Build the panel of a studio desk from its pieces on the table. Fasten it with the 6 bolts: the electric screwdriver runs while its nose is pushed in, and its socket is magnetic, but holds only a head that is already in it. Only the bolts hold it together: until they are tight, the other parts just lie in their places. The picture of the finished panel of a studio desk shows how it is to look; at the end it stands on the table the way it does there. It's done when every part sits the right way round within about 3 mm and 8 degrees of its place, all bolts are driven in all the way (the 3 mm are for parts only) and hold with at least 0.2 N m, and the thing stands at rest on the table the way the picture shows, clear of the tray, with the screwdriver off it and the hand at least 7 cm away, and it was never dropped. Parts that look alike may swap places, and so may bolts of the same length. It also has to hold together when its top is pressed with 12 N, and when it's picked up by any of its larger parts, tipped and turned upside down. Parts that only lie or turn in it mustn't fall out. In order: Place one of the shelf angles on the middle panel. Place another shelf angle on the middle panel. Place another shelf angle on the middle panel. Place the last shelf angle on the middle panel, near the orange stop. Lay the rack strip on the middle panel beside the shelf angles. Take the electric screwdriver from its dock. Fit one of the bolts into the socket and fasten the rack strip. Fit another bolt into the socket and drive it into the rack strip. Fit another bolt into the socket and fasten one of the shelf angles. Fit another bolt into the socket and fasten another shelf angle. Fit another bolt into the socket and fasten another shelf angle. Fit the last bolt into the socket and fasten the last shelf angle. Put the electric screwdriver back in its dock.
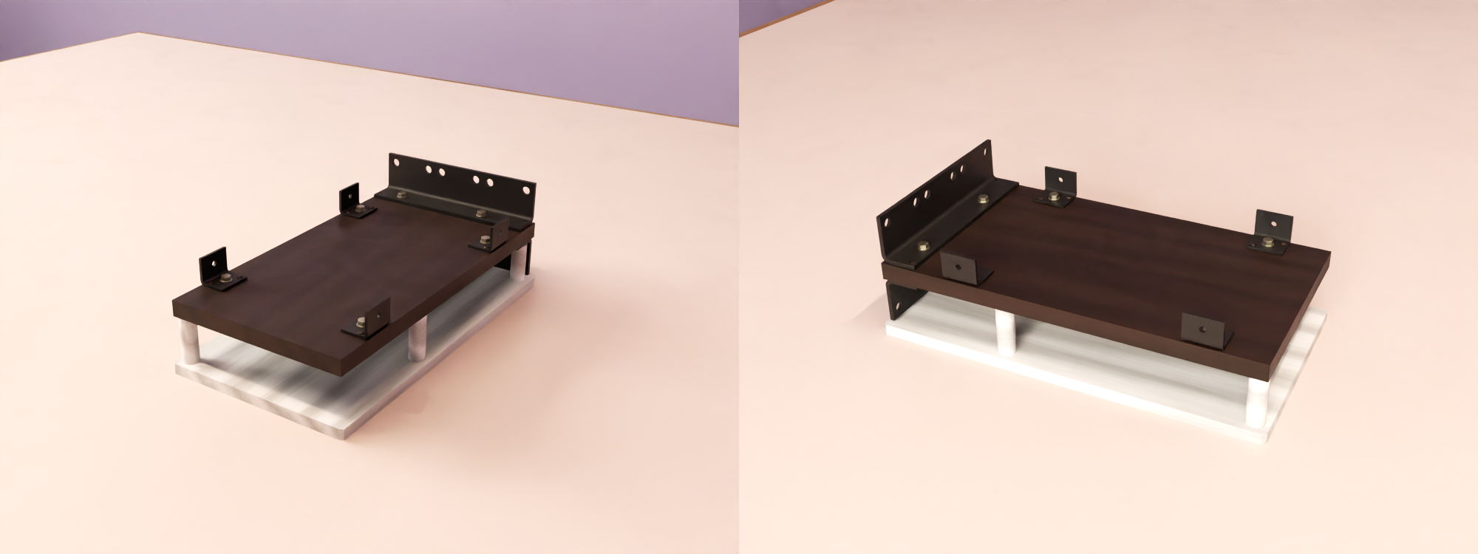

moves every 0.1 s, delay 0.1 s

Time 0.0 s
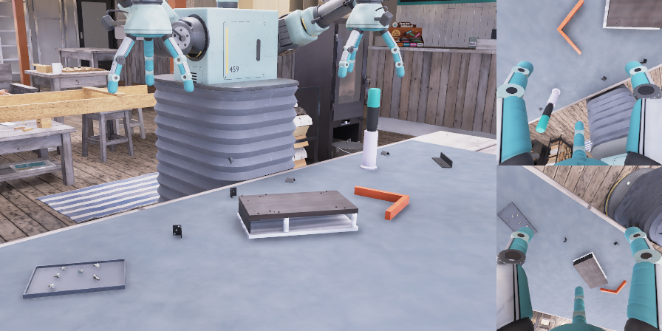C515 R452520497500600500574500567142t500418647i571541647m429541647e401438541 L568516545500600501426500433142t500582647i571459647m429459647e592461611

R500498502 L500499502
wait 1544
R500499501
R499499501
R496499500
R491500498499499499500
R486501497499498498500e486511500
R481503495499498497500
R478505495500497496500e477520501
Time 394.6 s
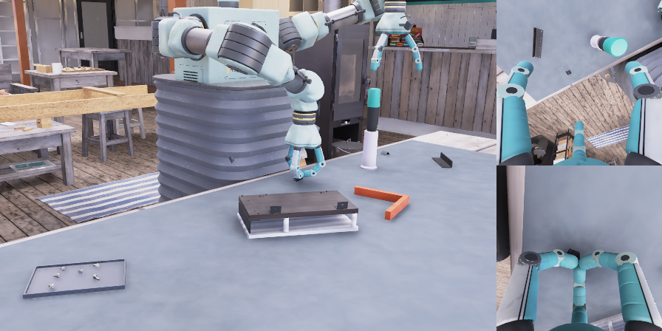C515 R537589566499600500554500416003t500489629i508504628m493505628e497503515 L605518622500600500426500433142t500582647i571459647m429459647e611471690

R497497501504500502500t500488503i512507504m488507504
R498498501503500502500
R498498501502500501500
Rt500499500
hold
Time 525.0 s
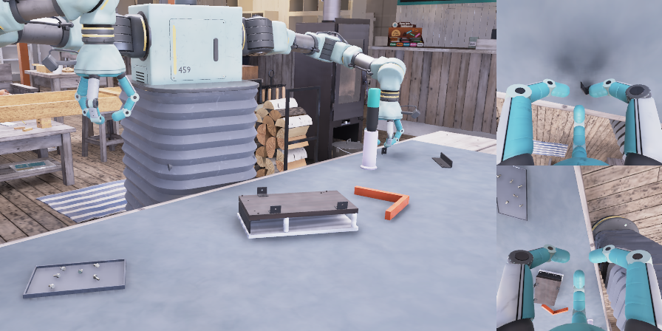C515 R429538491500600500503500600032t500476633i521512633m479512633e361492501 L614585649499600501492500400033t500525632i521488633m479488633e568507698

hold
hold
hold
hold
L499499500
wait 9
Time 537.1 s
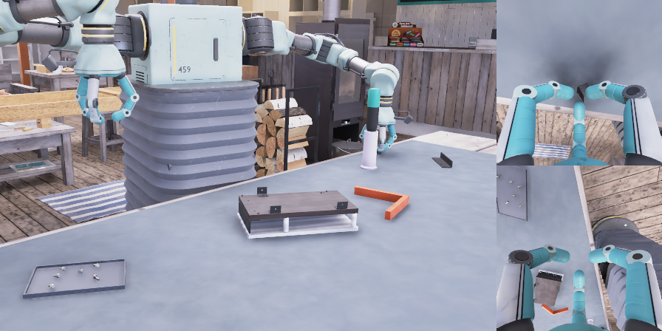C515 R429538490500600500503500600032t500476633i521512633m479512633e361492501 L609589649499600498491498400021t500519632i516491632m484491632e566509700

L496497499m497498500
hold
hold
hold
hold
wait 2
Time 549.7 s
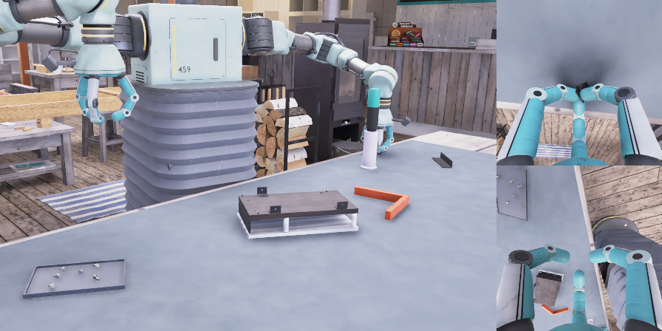C515 R429538490500600500503500600032t500476633i521512633m479512633e361492501 L608591649500600500484500401002t500510634i507496634m493495634e566508700

Lt500494495i491505492
Lt500494496m508505494
Li491506493
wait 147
L499497501
L499492501
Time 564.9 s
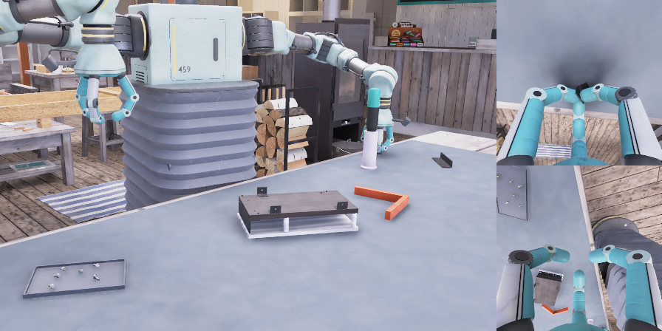C515 R429538490500600500503500600032t500476633i521512633m479512633e361492501 L608591649500600500484500401000t500510632i506496632m494496632e566508700

L499486501e498500502
L500477500
L499469499
L496460495
L493456490e501490500
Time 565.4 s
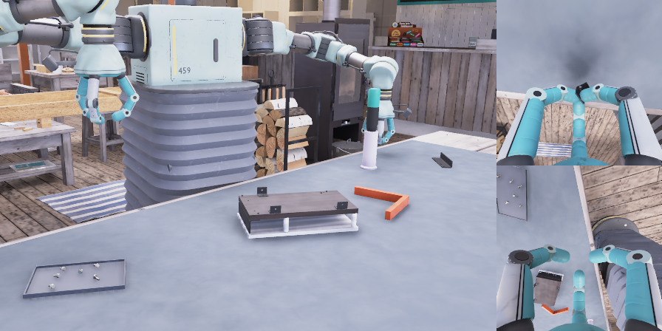C515 R429538491500600500503500600032t500476633i521512633m479512633e361492501 L608582649500600500484500401000t500510632i506496632m494496632e565507701

L494453480
L497454469500499500500
L505464456501498500500
L512478448m508505494e538495461
L518490444501497500500
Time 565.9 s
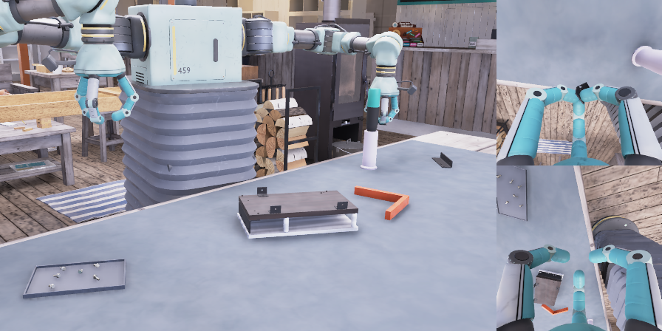C515 R429538491500600500503500600032t500476633i521512633m479512633e361492501 L608564636500600500486500401000t500510632i506496632m494496632e569502697

L520496444500497500500
L520498444500497500500
L520498444500497500500
L520498443500497500500
L519499443500497499500
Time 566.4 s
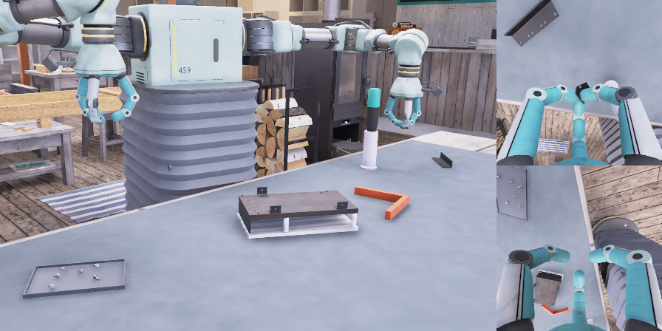C515 R429538491500600500503500600032t500476633i521512633m479512633e361492501 L617562611499600501490501401000t500510632i506496632m494496632e586499676

L514500443500497499500
L508499442500497499500
L496499443500496499500
L483499446500496499500
L468499452500496499500e506497460
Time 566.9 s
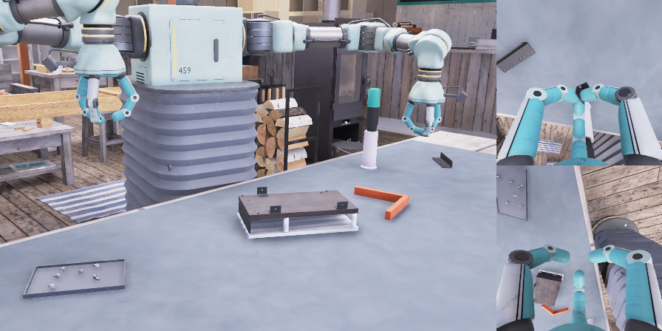C515 R429538490500600500503500600032t500476633i521512633m479512633e361492501 L621563584500600502495502400000t500510632i506496632m494496632e595498651

L458498457500496500500
L453497460500496500500
L451498462500496500500
L451498462501496500500
L451498462501496500500
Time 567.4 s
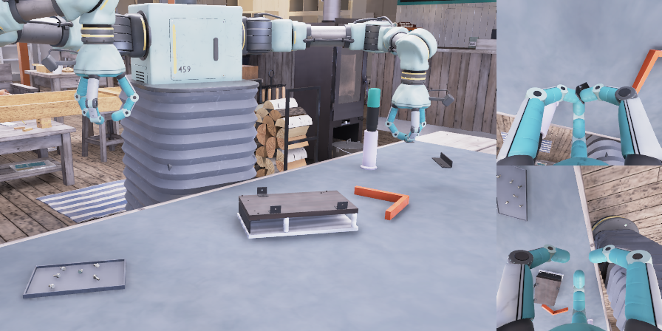C515 R429538490500600500503500600032t500476633i521512633m479512633e361491501 L603563565500600503502503400000t500510632i506496632m494496632e597497635

L452497462500496500500
L451497463500496500500
L452497463500496500500
L452497463500496500500
L453498463500496500500
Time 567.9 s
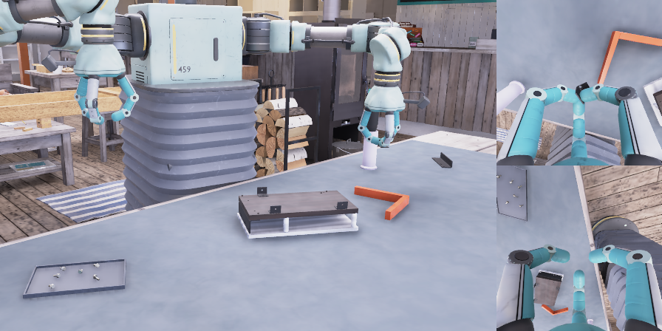C515 R429538490500600500503500600032t500476633i521512633m479512633e361491501 L581562548500600504508504400000t500510632i506496632m494496632e596498616

L452498463500496500500
L451499463500496500500
L451499463500496500500
L452500463501496500500
L455501464501496500500
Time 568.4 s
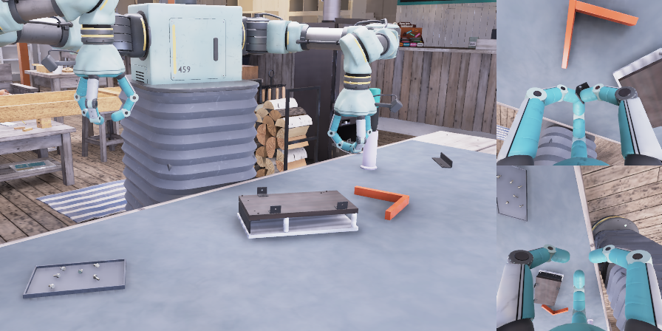C515 R429538490500600500503500600032t500476633i521512633m479512633e361491501 L560562531501600505514505401000t500510632i506496632m494496632e590500594

L462504467500497500500
L470508473499498500500
L478513479499498500500
L483517483
L488521485
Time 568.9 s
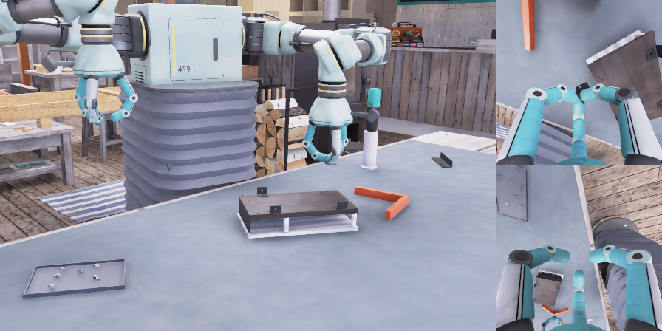C515 R429538490500600500503500600032t500476633i521512633m479512633e361491502 L545566517501600506518505402000t500510632i506496632m494496632e579502576

L492522487
L495520489
L497516492
L498509496
hold
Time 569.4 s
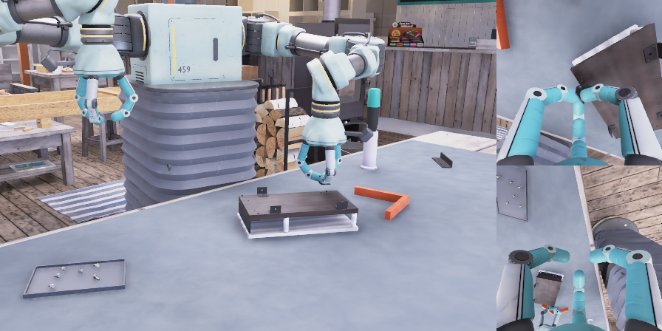C515 R429538490500600500503500600032t500476633i521512633m479512633e361491502 L541575511501600506519506402000t500510632i506496632m494496632e574508571

hold
hold
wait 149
L500500501
L500503502
L499507503
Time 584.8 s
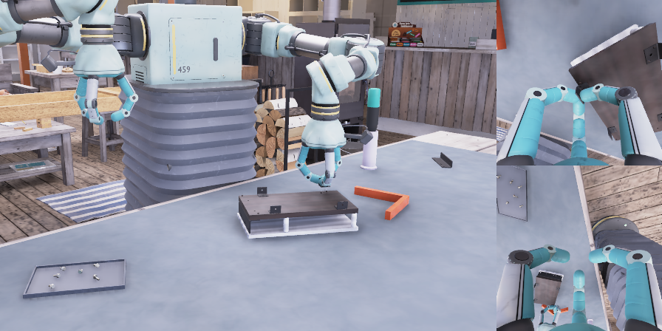C515 R429538490500600500503500600032t500476633i521512633m479512633e361491502 L541576511501600505519505402000t500510632i506496632m494496632e573509570

L499507503
L499506502500501501500
L500503501
L500502501
L500501501
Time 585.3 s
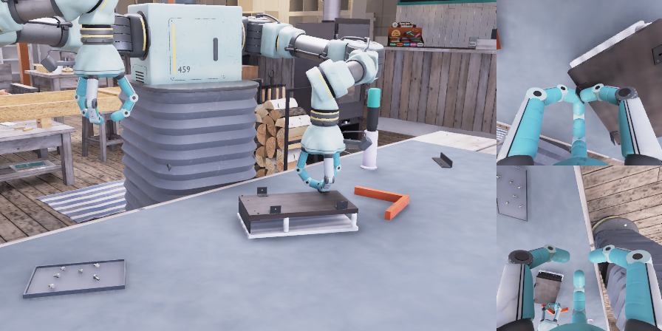C515 R429538490500600500503500600032t500476633i521512633m479512633e361491502 L541579511500600506518506402000t500510632i506496632m494496632e573511570

L500501502
hold
hold
hold
hold
